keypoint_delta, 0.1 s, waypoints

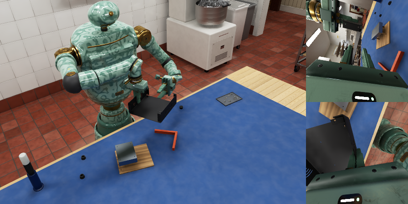R -117 767 1081, 0 100 0, -88 0 48, 1. L -1 788 1160, -48 1 -88, 1 100 1, 30. Base. Camera 1008, -3 59 81, 100 5 0

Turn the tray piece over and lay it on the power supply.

R499498501498499501506499497 L499501500500498500500498500 B500499500
